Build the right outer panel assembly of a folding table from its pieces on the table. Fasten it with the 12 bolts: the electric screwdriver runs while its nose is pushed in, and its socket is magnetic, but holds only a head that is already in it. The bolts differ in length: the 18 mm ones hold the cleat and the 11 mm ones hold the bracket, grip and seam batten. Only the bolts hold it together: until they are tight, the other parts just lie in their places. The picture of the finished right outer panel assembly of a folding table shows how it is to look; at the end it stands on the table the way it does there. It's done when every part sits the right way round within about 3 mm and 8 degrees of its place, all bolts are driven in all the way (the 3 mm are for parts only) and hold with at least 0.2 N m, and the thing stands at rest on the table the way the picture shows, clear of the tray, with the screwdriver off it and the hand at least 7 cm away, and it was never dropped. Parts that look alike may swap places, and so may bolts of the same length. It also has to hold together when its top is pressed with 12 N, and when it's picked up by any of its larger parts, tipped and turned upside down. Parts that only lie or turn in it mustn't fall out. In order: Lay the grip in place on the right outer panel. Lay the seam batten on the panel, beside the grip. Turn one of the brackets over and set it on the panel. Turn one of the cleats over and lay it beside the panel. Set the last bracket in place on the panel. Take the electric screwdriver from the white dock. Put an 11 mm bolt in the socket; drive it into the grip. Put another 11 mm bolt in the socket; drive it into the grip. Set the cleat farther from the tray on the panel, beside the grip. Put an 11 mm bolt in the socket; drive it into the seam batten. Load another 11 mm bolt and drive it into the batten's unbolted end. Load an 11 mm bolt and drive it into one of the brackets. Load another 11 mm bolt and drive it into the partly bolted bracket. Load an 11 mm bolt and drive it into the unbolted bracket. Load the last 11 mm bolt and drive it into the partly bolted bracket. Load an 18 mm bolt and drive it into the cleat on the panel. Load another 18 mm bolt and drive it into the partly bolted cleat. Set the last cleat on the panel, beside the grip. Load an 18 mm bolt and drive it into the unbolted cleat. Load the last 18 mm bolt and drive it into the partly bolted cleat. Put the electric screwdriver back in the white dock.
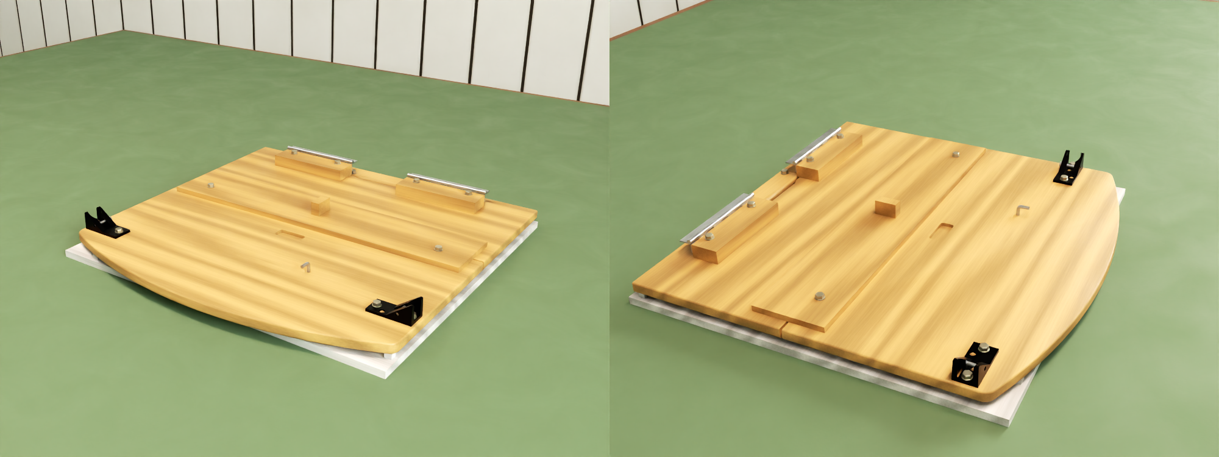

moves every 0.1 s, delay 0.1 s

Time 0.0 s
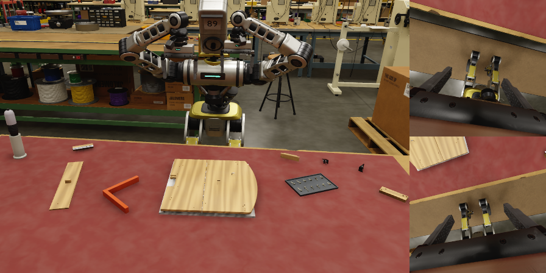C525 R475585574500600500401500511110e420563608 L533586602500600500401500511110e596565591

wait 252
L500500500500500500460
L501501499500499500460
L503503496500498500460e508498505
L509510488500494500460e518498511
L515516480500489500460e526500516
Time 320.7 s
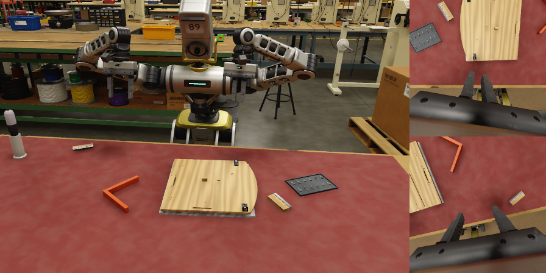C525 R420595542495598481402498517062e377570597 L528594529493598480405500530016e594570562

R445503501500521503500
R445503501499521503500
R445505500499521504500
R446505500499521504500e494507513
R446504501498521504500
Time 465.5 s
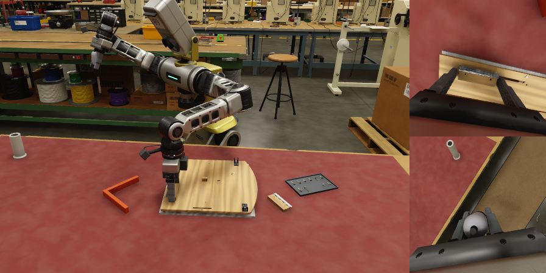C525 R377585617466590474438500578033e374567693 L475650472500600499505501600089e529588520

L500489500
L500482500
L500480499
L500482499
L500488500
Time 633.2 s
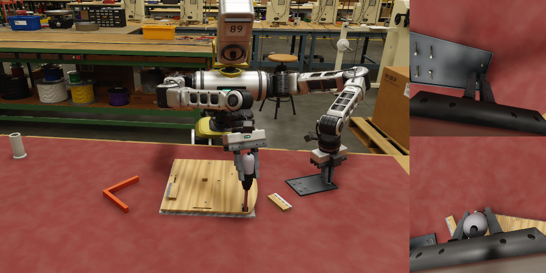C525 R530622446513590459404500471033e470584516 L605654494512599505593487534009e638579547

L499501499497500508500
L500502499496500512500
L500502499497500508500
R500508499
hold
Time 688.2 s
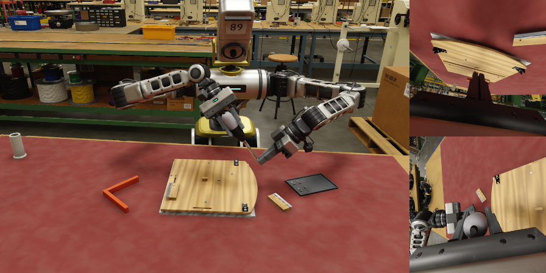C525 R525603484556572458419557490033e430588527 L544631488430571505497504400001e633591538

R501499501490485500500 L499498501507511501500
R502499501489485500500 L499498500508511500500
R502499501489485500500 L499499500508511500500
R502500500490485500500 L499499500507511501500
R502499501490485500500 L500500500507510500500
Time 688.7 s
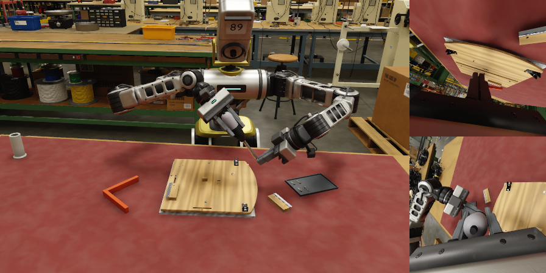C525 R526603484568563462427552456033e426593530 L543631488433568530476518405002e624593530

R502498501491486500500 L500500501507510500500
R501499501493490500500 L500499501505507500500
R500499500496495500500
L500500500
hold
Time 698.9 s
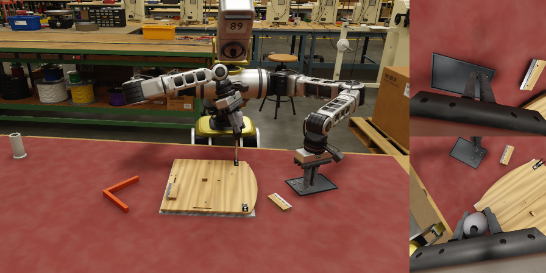C525 R532618522538590479452500412033e441583522 L585649481500600500407500462010e631589537

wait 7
R501501500
R501501501
hold
R500502501
R499499501
R498499500
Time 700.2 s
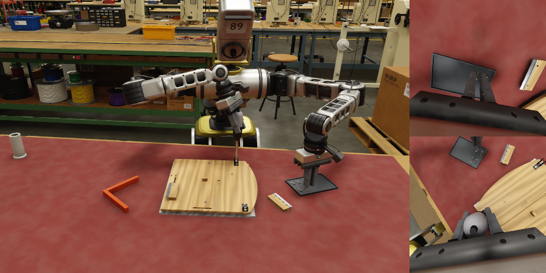C525 R532619522538590479452500412033e442583522 L585649481500600500407500462010e631589537

hold
R499499499
R500499498
R501500498
hold
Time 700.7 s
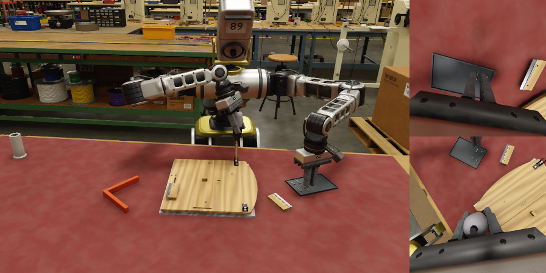C525 R532619522538590480452500412033e441583522 L585649481500600500407500462010e631589537

R501499500
R501499501
hold
R500499502
hold
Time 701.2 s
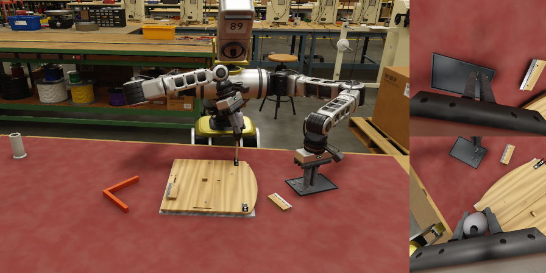C525 R532619522538590479452500412033e442583522 L585649481500600500407500462010e631589537

R499498501
R499499500
R499500500
hold
R500500500
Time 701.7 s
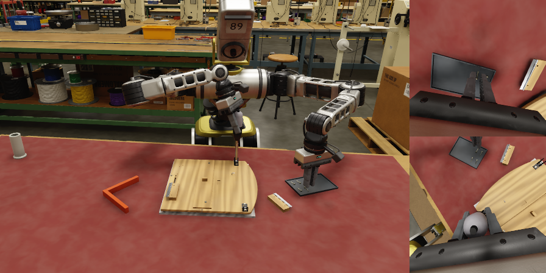C525 R532619522538590479452500412033e441583522 L585649481500600500407500462010e631589537

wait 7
R499502500
R499506500
R500507500
R500506500
hold
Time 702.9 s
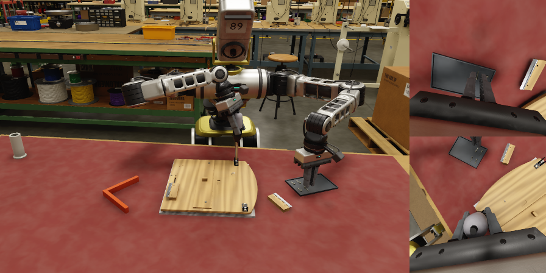C525 R532620522538590479452500412033e441584522 L585649481500600500407500462010e631589537

R500505500
hold
R500505500
hold
R500505500
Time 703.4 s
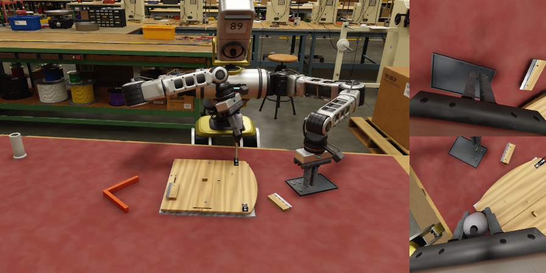C525 R532621522538590479452500412033e441585522 L585649482500600500407500462010e631589537

hold
hold
hold
R500505500e501511498
R500506500
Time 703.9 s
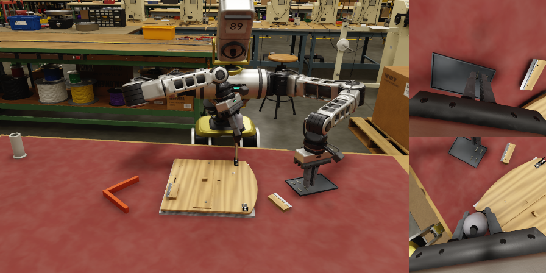C525 R532621522538590479452500412033e441585522 L585649482500600500407500462010e631589537

hold
hold
hold
R500506500
hold
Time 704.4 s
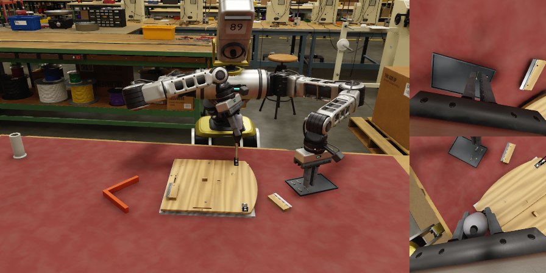C525 R532621522538590479452500412033e442587521 L585649481500600500407500462010e631589537

hold
R500506500
hold
hold
hold
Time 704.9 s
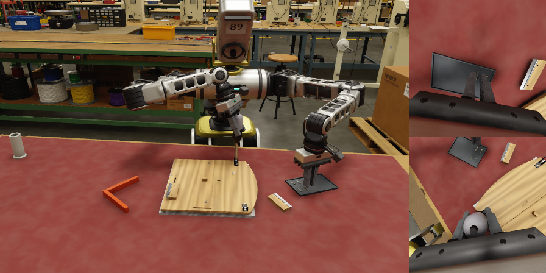C525 R532621522538590479452500412033e442587521 L585649482500600500407500462010e631589537

R500506500
hold
hold
hold
R500506500
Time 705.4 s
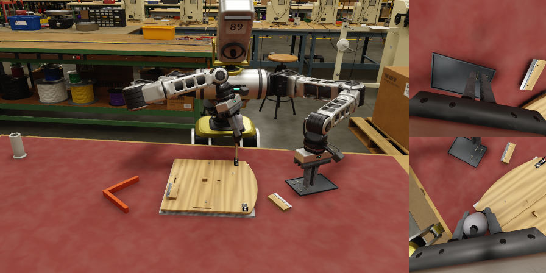C525 R532621522538590479452500412033e442587521 L585649482500600500407500462010e631589537

hold
hold
hold
R500506500
hold
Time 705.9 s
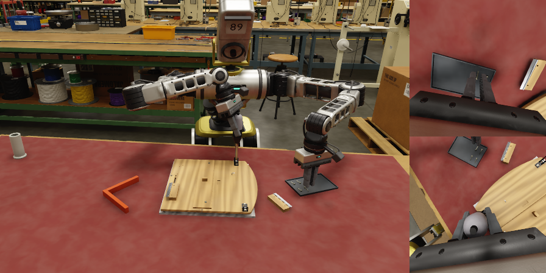C525 R532621522538590479452500412033e442587521 L585649482500600500407500462010e631589537

L500501500
R500506500 L500502500
L500506500
L500510500500501500500
R500507500 L500511500
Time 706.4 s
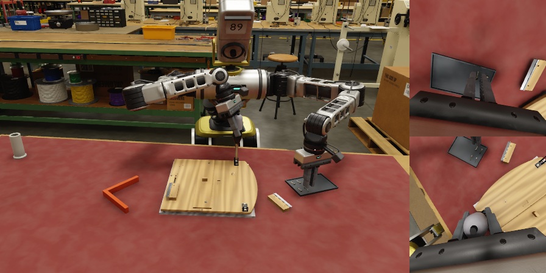C525 R532622522538590479452500412033e442587521 L585650482500600500407500462010e631590537

L500510500
L500507500
L499504499
hold
L500501500
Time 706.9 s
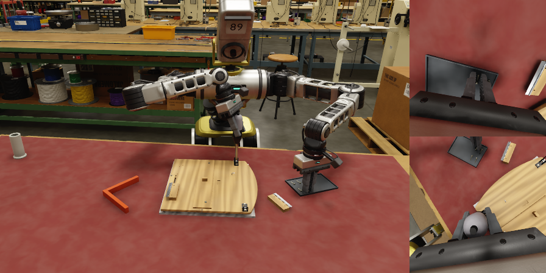C525 R532622522538590479452500412033e442587521 L585654482500600500407500463010e631592536

L500500500500500500497
hold
hold
L500501499500500500497
hold
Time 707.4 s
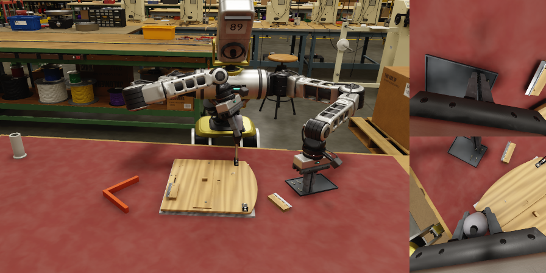C525 R532622522538590479452500412033e442587521 L585655482500600500407500463005e631592536

hold
hold
hold
L500500500500500500509
hold
hold
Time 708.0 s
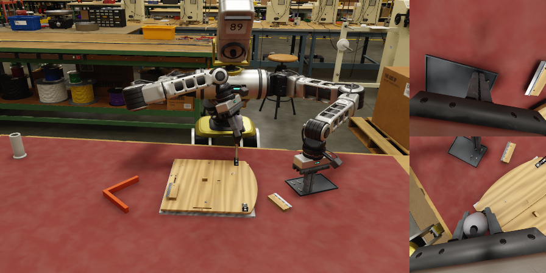C525 R532622522538590479452500412033e442587521 L585655482500600500407500463002e631592536

hold
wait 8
R500505500501499500500 L500501500500500500490
R499501500500496500500 L500500499
R499497500500494500500 L500497499
R499497500 L500494500
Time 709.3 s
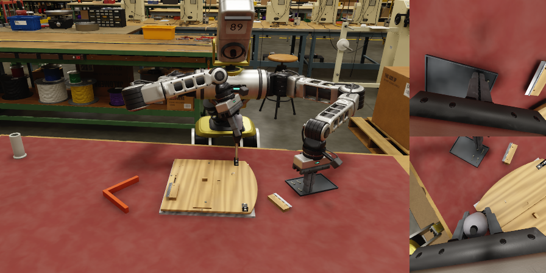C525 R532621522539590481455500411033e441587521 L585654482500600500407500463002e631592536

R500497500 L500491501
R500495500 L501488501
R500493500 L501487500e500491501
R500493500 L500490500
R500494500 L500493500
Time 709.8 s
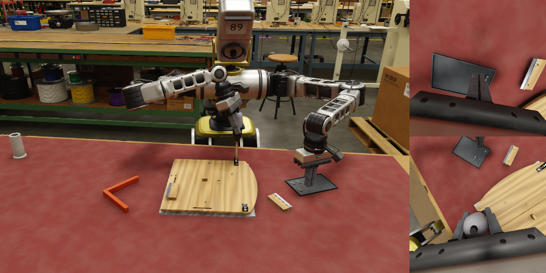C525 R532619522539590481457500410033e441587522 L585649482500600499407500463002e632589537

L500496500
hold
hold
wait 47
R500498501 L500499500
R500496501 L500498500
